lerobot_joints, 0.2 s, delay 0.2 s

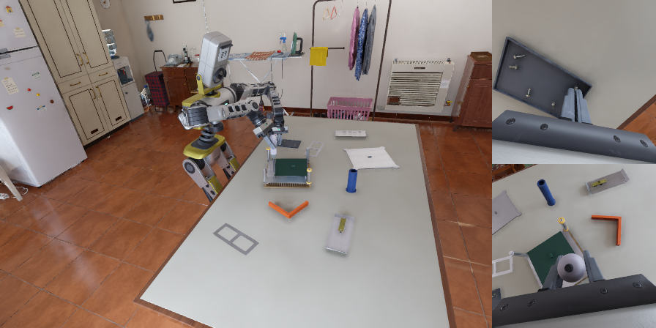R joints 118 38 -110 118 -107 72 -96, 483 -123 231, 57 0 -82, 0 -100 0, 35. L joints 57 73 -81 127 -112 78 -7, 312 280 15, -1 1 -100, -89 -45 0, 2. Torso joints 353. Base. Camera 1033 -1212 873, -48 71 -52, 86 51 -9
{"right_j1.pos": 117.7, "right_j2.pos": 37.9, "right_j3.pos": -110.2, "right_j4.pos": 118.2, "right_j5.pos": -107.2, "right_j6.pos": 71.6, "right_j7.pos": -95.9, "right_grip.pos": 31, "left_j1.pos": 57.1, "left_j2.pos": 72.6, "left_j3.pos": -81.2, "left_j4.pos": 126.9, "left_j5.pos": -111.6, "left_j6.pos": 78.1, "left_j7.pos": -7.3, "left_grip.pos": 2, "t1.pos": 353.2, "forward.pos": 0.0, "left.pos": 0.0, "turn_left.pos": 0.0}

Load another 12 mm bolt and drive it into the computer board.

{"right_j1.pos": 117.1, "right_j2.pos": 37.7, "right_j3.pos": -110.7, "right_j4.pos": 118.1, "right_j5.pos": -108.1, "right_j6.pos": 71.2, "right_j7.pos": -95.4, "right_grip.pos": 13, "left_j1.pos": 57.2, "left_j2.pos": 72.5, "left_j3.pos": -81.2, "left_j4.pos": 126.9, "left_j5.pos": -111.5, "left_j6.pos": 78.2, "left_j7.pos": -7.3, "left_grip.pos": 4, "t1.pos": 352.8, "forward.pos": 0.0, "left.pos": 0.0, "turn_left.pos": 0.0}
